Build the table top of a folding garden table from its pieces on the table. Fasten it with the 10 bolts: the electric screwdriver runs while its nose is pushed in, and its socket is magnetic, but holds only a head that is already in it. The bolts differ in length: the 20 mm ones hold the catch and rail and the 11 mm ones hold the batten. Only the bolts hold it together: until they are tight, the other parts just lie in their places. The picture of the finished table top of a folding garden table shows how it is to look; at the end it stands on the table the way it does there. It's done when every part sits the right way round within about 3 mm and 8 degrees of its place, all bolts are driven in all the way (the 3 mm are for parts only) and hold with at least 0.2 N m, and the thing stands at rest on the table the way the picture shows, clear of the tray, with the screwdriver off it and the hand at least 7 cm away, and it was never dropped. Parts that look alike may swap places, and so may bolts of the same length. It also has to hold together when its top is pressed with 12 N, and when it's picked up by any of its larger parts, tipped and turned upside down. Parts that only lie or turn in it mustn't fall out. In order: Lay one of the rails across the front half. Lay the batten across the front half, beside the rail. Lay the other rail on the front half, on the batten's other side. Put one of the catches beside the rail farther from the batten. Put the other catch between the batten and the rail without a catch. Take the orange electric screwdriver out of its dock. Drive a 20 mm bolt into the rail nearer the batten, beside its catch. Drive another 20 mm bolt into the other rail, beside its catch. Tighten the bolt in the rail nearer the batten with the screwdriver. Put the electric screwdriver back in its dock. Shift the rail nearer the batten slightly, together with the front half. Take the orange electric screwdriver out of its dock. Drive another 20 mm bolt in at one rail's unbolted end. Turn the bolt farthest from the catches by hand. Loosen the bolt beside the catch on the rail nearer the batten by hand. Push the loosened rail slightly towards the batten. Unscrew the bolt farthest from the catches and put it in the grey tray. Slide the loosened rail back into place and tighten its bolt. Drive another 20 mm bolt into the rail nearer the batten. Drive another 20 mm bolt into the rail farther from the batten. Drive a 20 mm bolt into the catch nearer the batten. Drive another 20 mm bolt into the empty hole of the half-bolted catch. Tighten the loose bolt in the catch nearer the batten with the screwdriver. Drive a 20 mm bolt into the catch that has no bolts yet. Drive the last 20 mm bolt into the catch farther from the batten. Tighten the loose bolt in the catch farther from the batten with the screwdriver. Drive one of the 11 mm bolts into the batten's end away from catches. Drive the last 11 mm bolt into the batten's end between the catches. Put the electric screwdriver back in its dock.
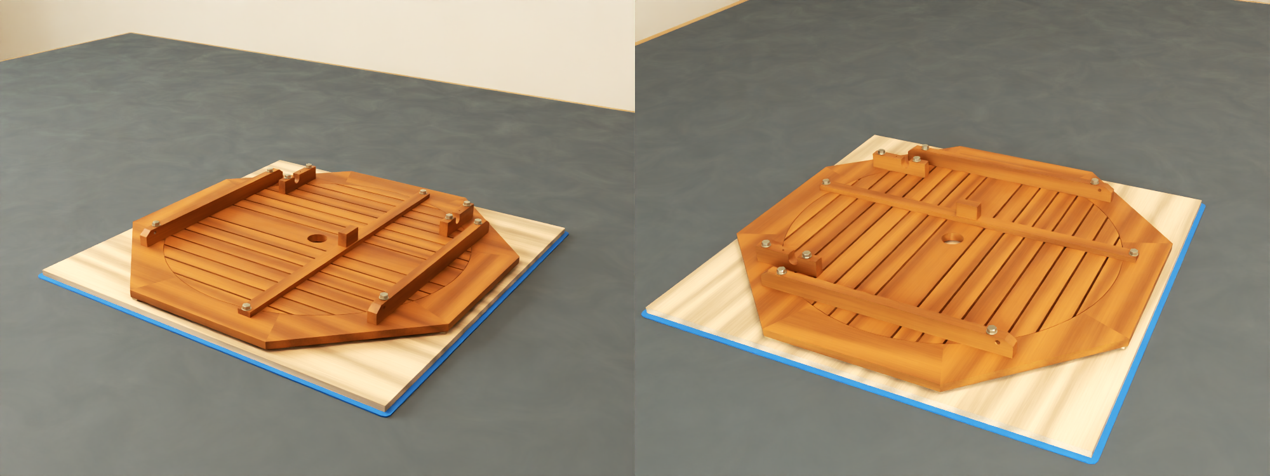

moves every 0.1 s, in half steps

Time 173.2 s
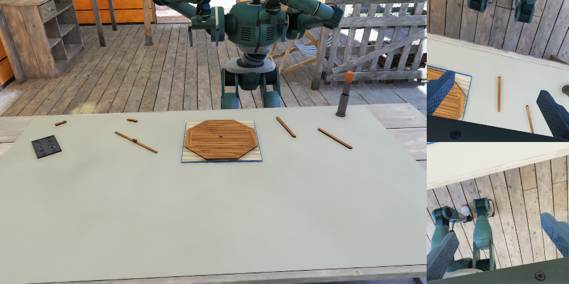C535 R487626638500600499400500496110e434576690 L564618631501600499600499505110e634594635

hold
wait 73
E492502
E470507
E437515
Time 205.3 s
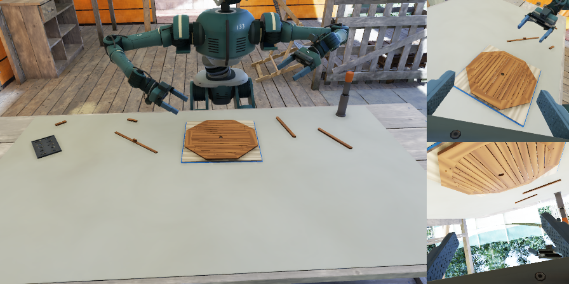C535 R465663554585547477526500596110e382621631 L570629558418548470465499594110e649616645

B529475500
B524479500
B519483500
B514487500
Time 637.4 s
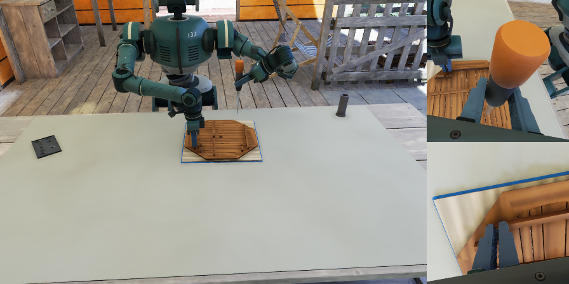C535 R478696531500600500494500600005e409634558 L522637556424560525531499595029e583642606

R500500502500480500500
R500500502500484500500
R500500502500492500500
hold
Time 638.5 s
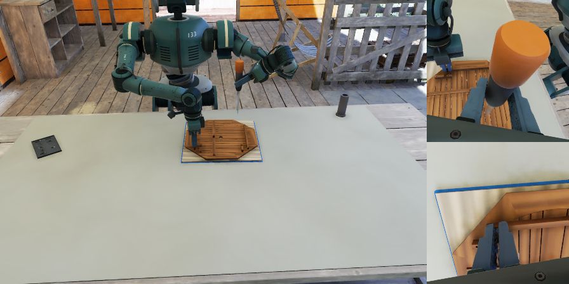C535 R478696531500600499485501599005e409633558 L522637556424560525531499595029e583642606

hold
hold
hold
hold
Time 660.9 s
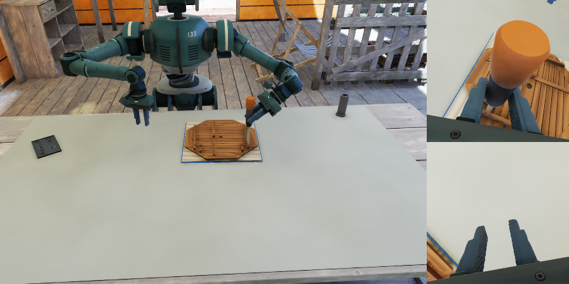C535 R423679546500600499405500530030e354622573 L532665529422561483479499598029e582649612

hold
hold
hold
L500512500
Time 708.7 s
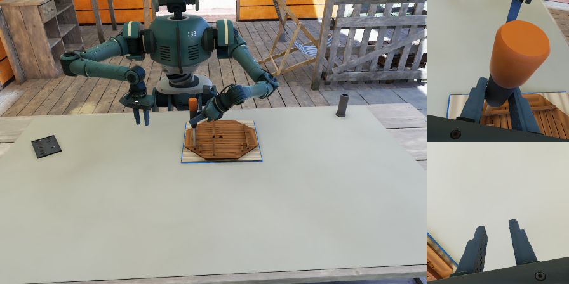C535 R423679546500600499405500530030e354622573 L476665530423560521526499597029e557653583

L502516502500534496500
L502516502500536496500
L502516500500532496500
L502516500498518498500
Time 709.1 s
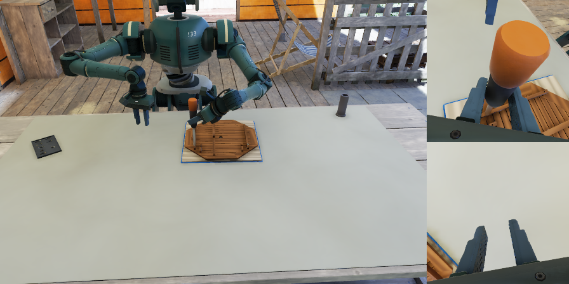C535 R423679546500600499405500530030e354622573 L476665530430560539548499588029e549649576

L502516500498506498500
hold
hold
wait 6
R500500498500500500506
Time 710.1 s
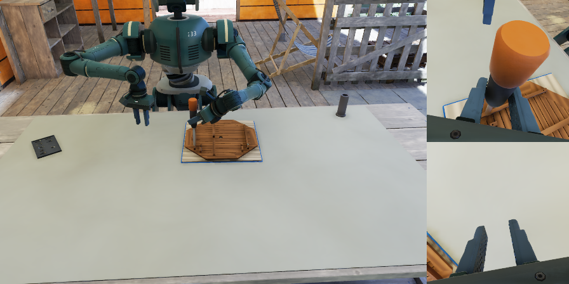C535 R423679546500600499405500530031e354622573 L477665530430559540549499587029e548649575

R504500498498506498500
R510500496496512496500
R520502495492524492500
R532500492487538485500
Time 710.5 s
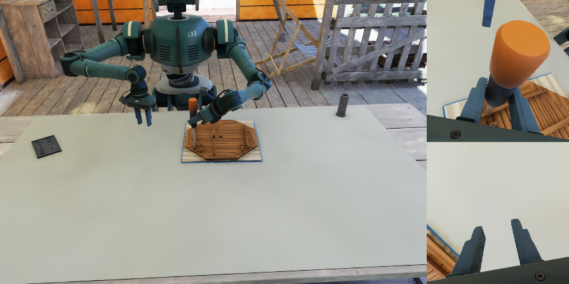C535 R426679546504600494410506543036e354622573 L477665530430559540549499587029e548649575

R541500490485548479500
R543500490485552477500
R545500490487552473500
R547498488489552469500
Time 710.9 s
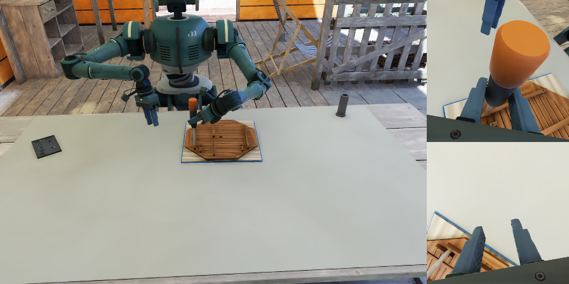C535 R436679544517596480436527572036e354625573 L477665530430559540549499587029e548649575

R545496488492550468500
R545496490494548468500
R544494492498546464500
R546496494500544462500
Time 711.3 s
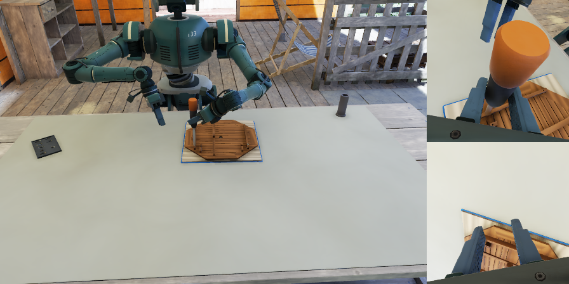C535 R446678542532589467474541587036e355631573 L477665530430559540549499587029e548649575

R546496492502544460500
R546498492504544456500
R545498490506542454500
R547498490508538452500
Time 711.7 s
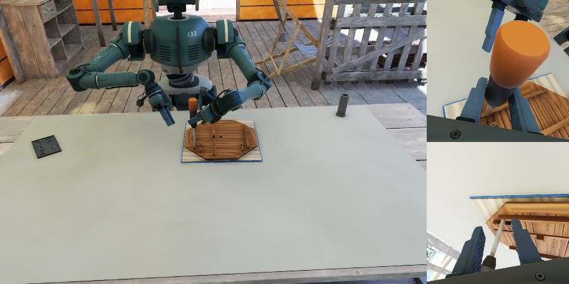C535 R457677540547577458517539590036e356639575 L476665530430559540549499587029e548649575

R549500488512536453500e510544510
R547502486514534453500
R545504484516530453500
R541506484516526453500
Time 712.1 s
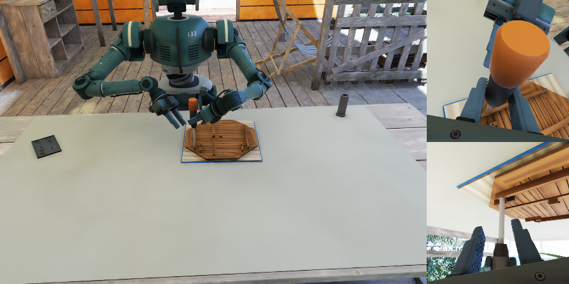C535 R467677538562563452549517586036e359650578 L477665530430559540549499587029e548649575

R537510484514520459500
R533518482511514471500
R531518479509508482500
R527518481
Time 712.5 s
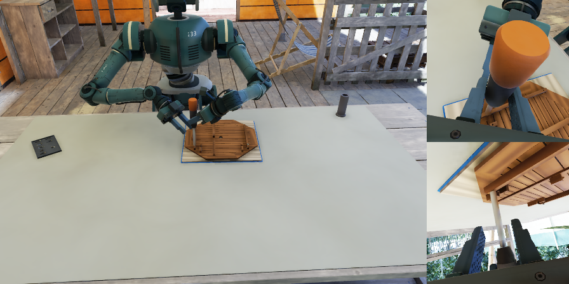C535 R474680534568554451558500581036e364660581 L477665530430559540549499587029e548649575

R519514485500500498500
R510510490
R504506494
hold
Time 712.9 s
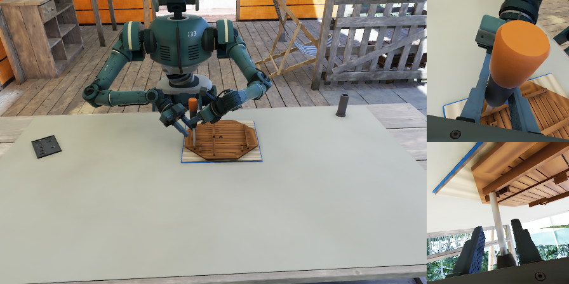C535 R476682532569554451558500581036e366661580 L477665530430559540549499587029e548649575

hold
hold
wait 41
R502502498
hold
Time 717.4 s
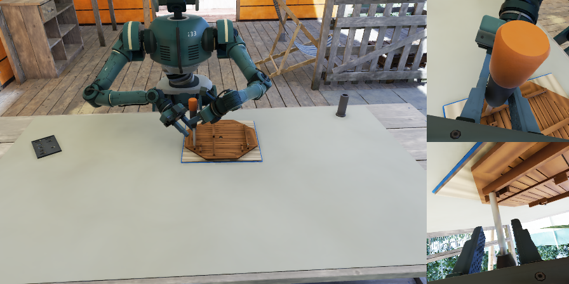C535 R477682532569554451558500581036e367661580 L477665530430559540549499587029e548649575

R504504498
R506506494
R508508492
R510508490
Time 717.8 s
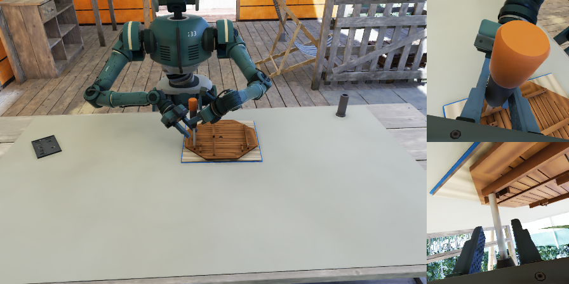C535 R478683531569554451558500581036e368662580 L477665530430559540549499587029e548649575

R512510491
R510510492
R508508494
R506506494
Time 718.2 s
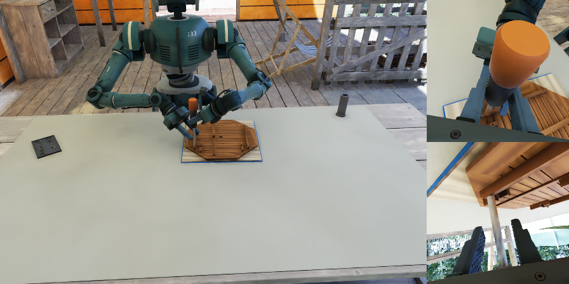C535 R480685530569554451558500581036e370663579 L477665530430559540549499587029e548649575

R504504494
hold
R500500498500500500464
hold
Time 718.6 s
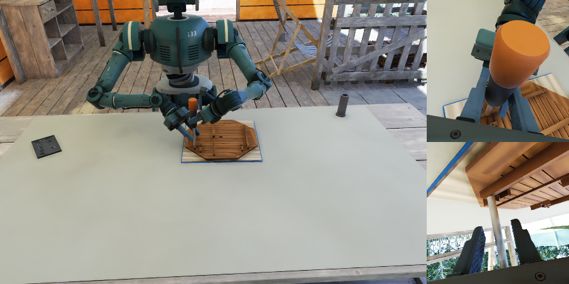C535 R481685529569554451558500581031e371663579 L477665530430559540549499587029e548649575

hold
hold
hold
hold
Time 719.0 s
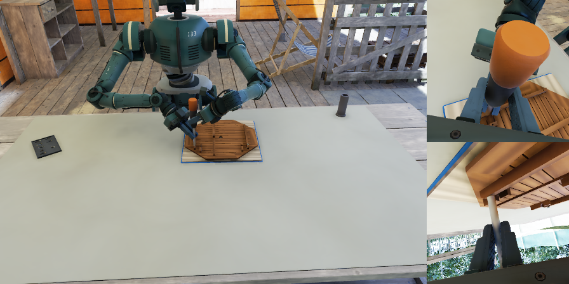C535 R481685529569554451558500581009e371663579 L477665530430559540549499587029e548649575

L502518500
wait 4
Re535578554
hold
R500502500500496498500 L500518500498494496500
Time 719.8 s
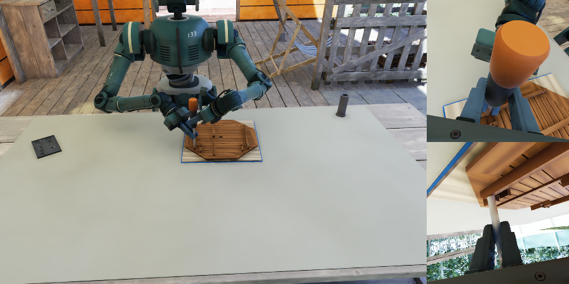C535 R481685529568554451558500581009e375673586 L477665530430559540549499587029e548649575

R502502500500484500500 L500518498500482496500
R502502500500474500500 L502518498500472496500
R502502502500470500500 L502518498500470498500
R502502502500470500500 L502518498500470498500
